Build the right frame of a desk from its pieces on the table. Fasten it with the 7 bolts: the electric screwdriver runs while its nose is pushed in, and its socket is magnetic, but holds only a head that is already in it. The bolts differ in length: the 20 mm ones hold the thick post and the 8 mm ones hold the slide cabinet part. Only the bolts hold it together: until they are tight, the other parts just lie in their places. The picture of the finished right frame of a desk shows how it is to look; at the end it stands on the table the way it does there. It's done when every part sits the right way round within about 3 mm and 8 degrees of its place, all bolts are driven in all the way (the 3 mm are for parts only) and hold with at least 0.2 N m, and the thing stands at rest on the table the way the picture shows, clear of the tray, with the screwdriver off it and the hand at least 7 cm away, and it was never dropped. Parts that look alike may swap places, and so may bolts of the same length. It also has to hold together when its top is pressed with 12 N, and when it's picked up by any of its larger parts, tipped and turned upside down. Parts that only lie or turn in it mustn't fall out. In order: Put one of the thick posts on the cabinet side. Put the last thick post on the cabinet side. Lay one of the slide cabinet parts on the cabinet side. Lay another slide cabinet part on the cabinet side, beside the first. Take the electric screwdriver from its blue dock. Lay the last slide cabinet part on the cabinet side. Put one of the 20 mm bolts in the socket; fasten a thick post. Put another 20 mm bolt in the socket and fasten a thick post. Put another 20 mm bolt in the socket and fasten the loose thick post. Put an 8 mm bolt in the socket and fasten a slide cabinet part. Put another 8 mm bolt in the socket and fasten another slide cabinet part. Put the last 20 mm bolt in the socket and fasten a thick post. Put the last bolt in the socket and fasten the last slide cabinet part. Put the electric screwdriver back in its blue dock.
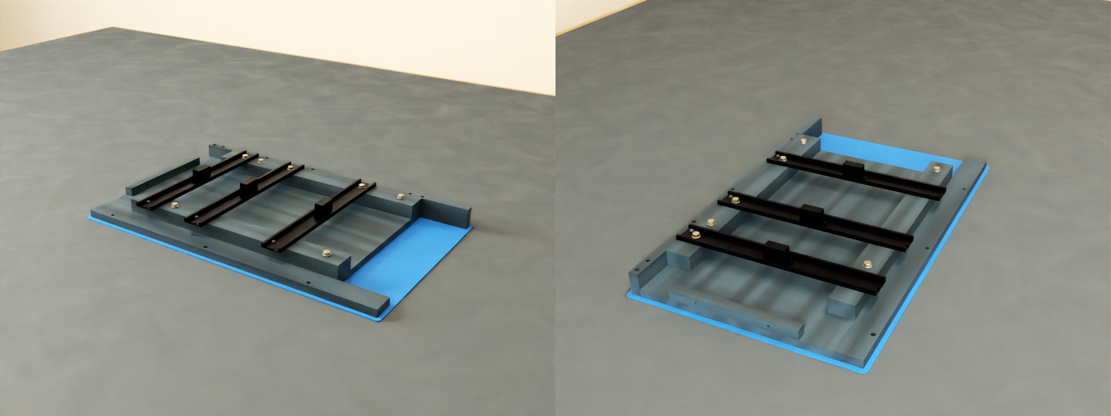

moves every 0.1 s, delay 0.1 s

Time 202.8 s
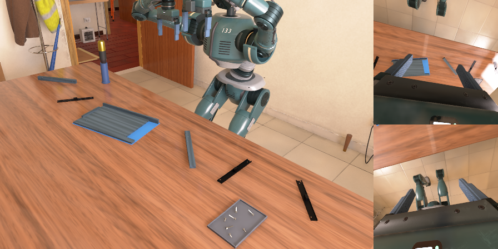C530 R480594619501600500431500573110e440573673 L511574555500600500569500428110e576553540

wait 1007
R500496500 L500496500
R500488500e500488500 L500488500e500488500
R500481500e500479500 L500481500e501479499
R500478500e499476500 L500477500e501476498
R500481500e499480500 L500480500e500479498
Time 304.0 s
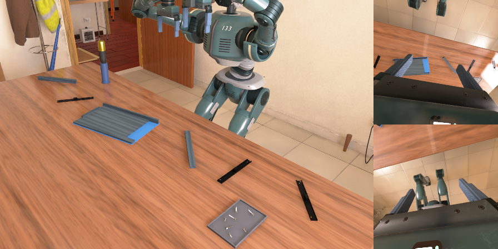C530 R480587619500600500431500573110e440566673 L511568555500600500569500428110e576546540

R500485500 L500486500
L500494500e500493499
hold
hold
hold
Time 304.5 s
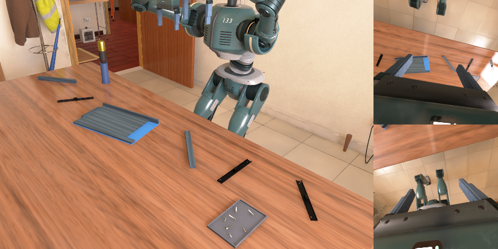C530 R480583619501600500431500573110e440562673 L511563555500600500569500428110e576542539

hold
hold
hold
B504497500
B512491500
B521484500
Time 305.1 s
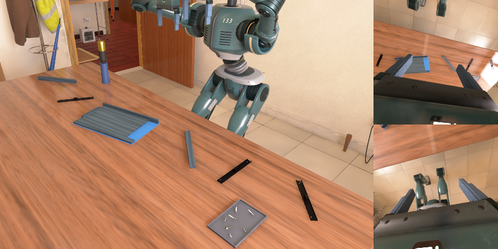C530 R479582618500600500431500573110e437562672 L510562555500600500569500428110e574542539

B528478500
B533473500
B538470500
R499500500 B541468500
B542466500
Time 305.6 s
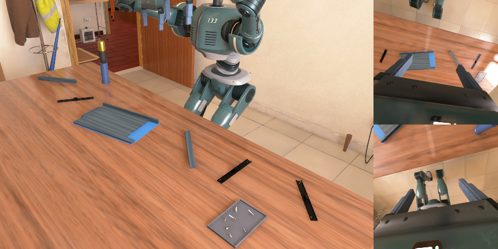C530 R457582616500600500431500573110e413562670 L487562553500600500569500428110e550542537

B542466500
B540469500
B536472500
B530476501
B523481501
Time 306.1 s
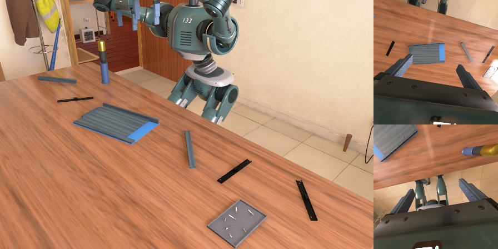C530 R428582614501600500431500573110e387562668 L459563550500600500569500428110e523542535

B516487500
B508494499
hold
hold
hold
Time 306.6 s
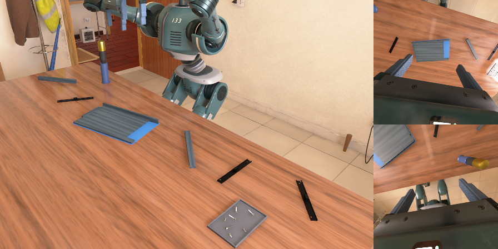C530 R421582613501600500431500573110e381562668 L452563549500600500569500428110e517542534

hold
hold
hold
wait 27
L500501500500499500500
L499507500500494500500e504497501
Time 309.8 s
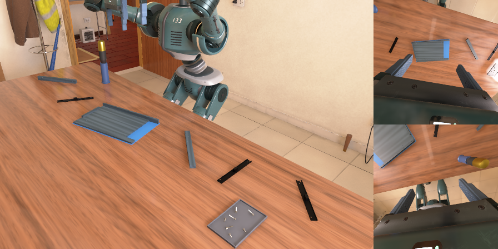C530 R421582613501600500431500573110e381562668 L452563549500600500570500428110e517542534

L498516500500488500460e509494502
L498528500500478500460e513493502
L497539499500469500460
L495548497500462500460e507506495
L493553496500459500460
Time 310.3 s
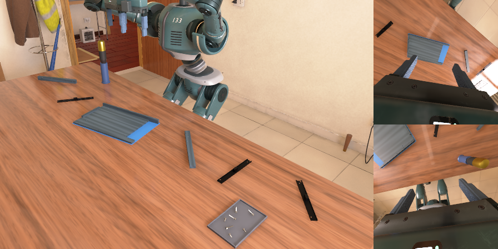C530 R421582613501600500431500573110e381562668 L450580549500600500595500468080e522541534

L493551498500458501460
L494550499500457501468
L494551498500457500500
L493551496500457500500
L493551497500457501500
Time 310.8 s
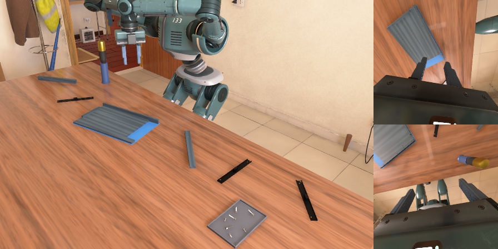C530 R421582613501600500431500573110e381562668 L446609547501600500588499548039e519547530

L495549498500458501500
L500545495500458500500
L505540490500459500500e499507497
L514531481500462501500
L522521472500464501500e523512490
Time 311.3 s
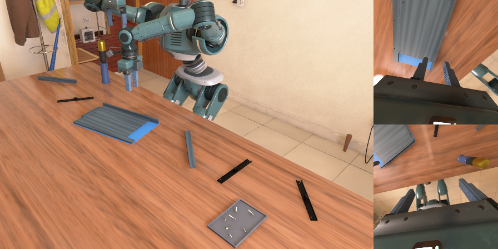C530 R421582613501600500431500573110e381562667 L448633541500600500529500596039e518552528

L529513466500465500500e534519487
L533507464500467500500e539519489
L535505463500468500500e541520492
L536505462500468500500
L536505463500467499500e538520498
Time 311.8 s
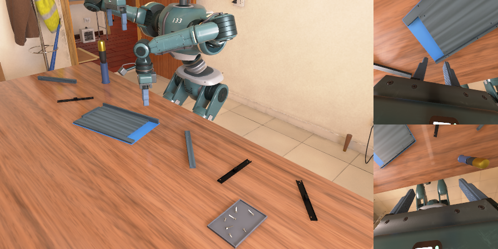C530 R421582613501600500431500573110e381562668 L466638521499600501465499594039e539563523

L536504464499467499500
L537504463499468500500
L536503463500468500500e530517504
L536504463500467499500
L536506463500467499500
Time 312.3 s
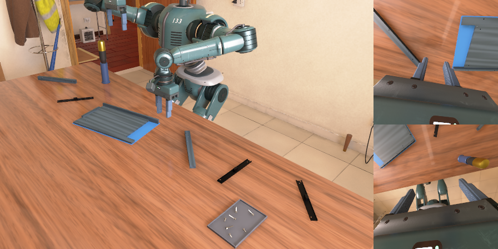C530 R421582613501600500431500573110e381562667 L486640500500600500416500555039e556572524

L537506463500468500500
L539507463500468500500
L535506466499471499500
L528504470499475499500
L518502478500482500500
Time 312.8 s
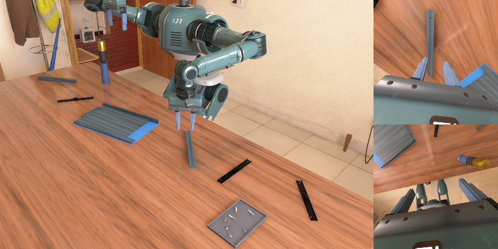C530 R421582613501600500431500573110e381562667 L505643481500600500400500501039e564577526

L511501486500489500500
L505501494499495500500
hold
L500500500
hold
hold
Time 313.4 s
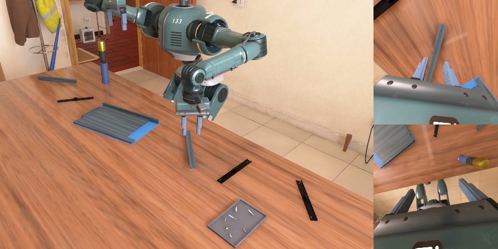C530 R421582613501600500431500573110e381562667 L508643478500600500400500491039e564577526

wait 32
L500501500
L499507500
L499514501
L499524500
L499531499
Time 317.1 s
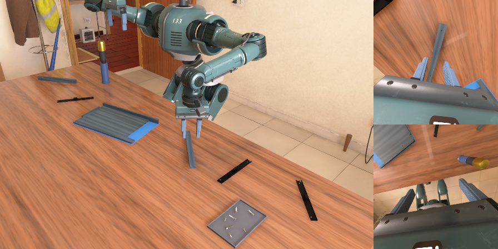C530 R421582613501600500431500573110e381562667 L508650478500600500400500491039e563578526

L499532498
L498528499
L499519499500500500500
L499511500
L499505500
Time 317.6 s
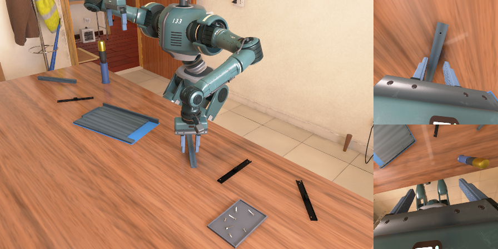C530 R421582613501600500431500573110e381562667 L507662477500600500400500491039e560581524

L500503500
hold
L500500500500500500461
L500500500
hold
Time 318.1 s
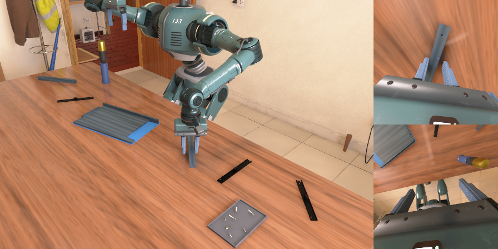C530 R421582613501600500431500573110e381562667 L507663477500600500400500491024e560582524

hold
hold
hold
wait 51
L500499500
L500496500
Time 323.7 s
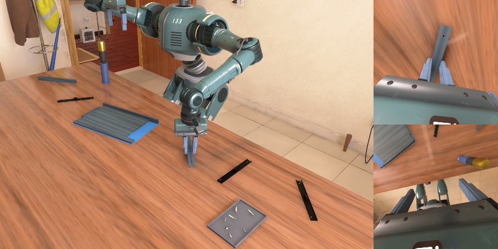C530 R421582613501600500431500573110e381562667 L507663477500600500400500491020e560582524

L500490501
L499481501
L495474502500498500500
L487472507500495500500
L477476511500492500500
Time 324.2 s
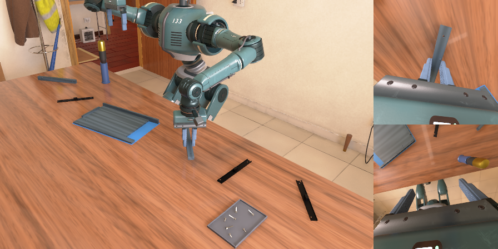C530 R421582613501600500431500573110e381562667 L505652479500600500401500487020e561579525

L465485515501489500500
L458494517501486500500
L455500519500484500500e469491492
L453501521500484500500
L452501521500484500500
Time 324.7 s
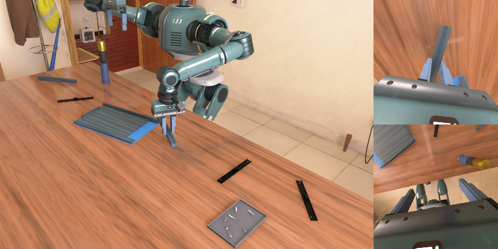C530 R421582613500600500431500573110e381562667 L482648489500600500408500461020e547575521

L452502520500484500500
L452501521500483501500
L453501522500483501500
L454500521500483500500
L453499521501484500500
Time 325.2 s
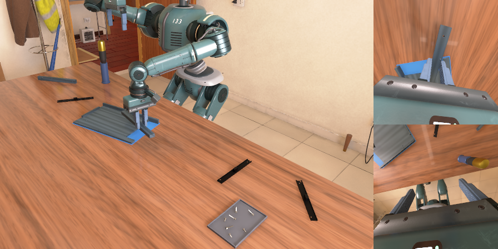C530 R421582613500600500431500573110e381562667 L456649501500600500425500434020e525574520

L453499520500484500500
L454499520500484501500
L456501519500485501500e458500512
L461503516500487500500
L472509512500490500500
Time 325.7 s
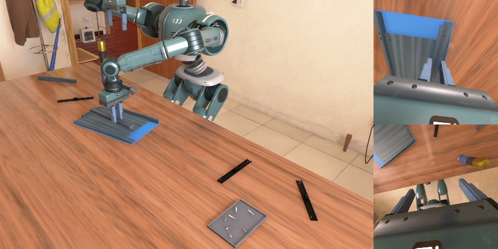C530 R421582613500600500431500573110e381562667 L432649512500600501447501415020e502574526

L484514508500494501500
L493517504500497501500
L497517502
L499513500
L500508500
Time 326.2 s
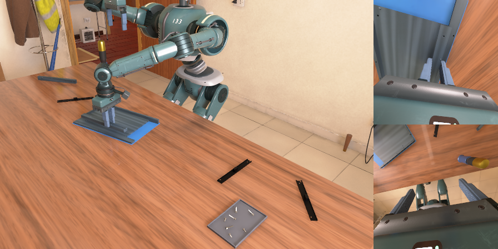C530 R421582613501600500431500573110e381562667 L427658514500600501452501412020e497579528

hold
hold
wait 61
L500501499
L500502499
L501503500499500500500
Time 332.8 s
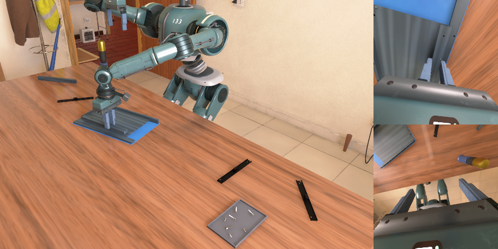C530 R421582613501600500431500573110e381562667 L427659514500600501452501412020e496580528

L502503500
L502503499
L501503499500499500500
L501503500
L500502500
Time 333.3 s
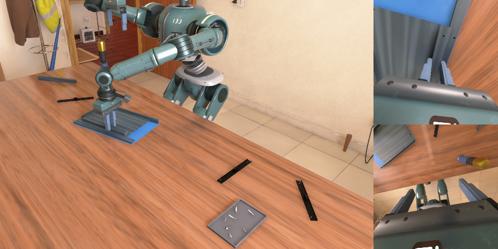C530 R421582613501600500431500573110e381562667 L428660514500600500453500412020e497580528

L500502500
hold
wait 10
L501501501
L502501501
hold
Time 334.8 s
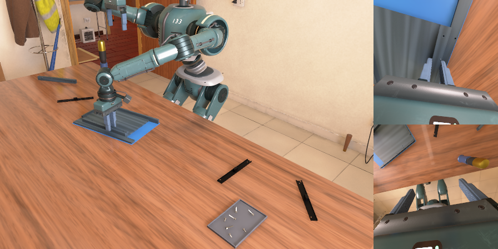C530 R421582613501600500431500573110e381562667 L428661514499600500453499412020e497580528

hold
L500500501
L499500501500500500500
L499500500
L499500499
L500500499
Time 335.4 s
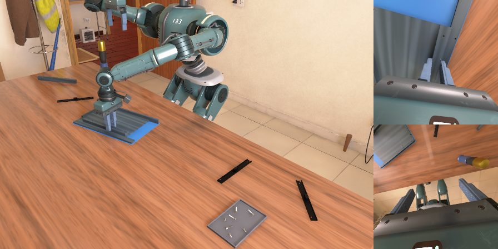C530 R421582613501600500431500573110e381562667 L428661514500600500452500412020e497581528

L501501499
hold
L500501500
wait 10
L500502500500500500515
L500502500500500500509
L500501500
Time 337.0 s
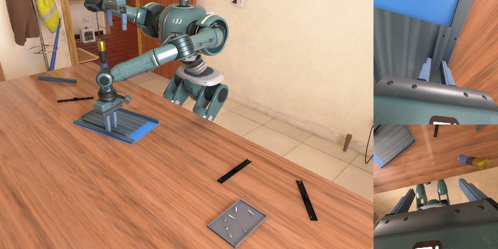C530 R421582613501600500431500573110e381562667 L428662514500600500452500412029e497581528

hold
hold
L500499500
L500498500
L500494500
L500491500
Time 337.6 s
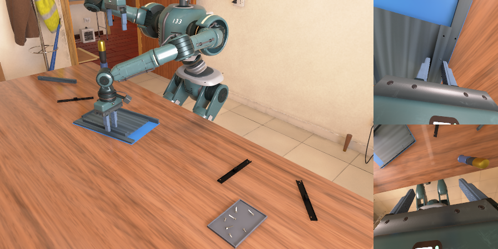C530 R421582613501600500431500573110e381562667 L428660514500600499452499412029e497580528

L500488499
L500486499
L500489500
L500493500
hold
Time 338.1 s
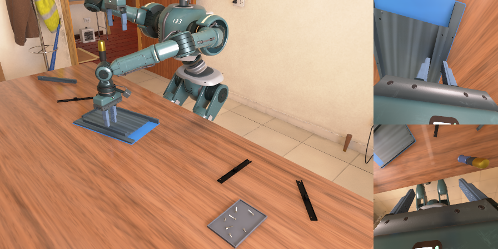C530 R421582613501600500431500573110e381562667 L428654514500600499452499412029e498577528

L500499500
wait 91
R500501500500501500500 L500499500
R498504499500505500500e500495506 L500492501
R495510497500512500460e500490512 L499485501
R492519493500522500460e502487515 L499482500
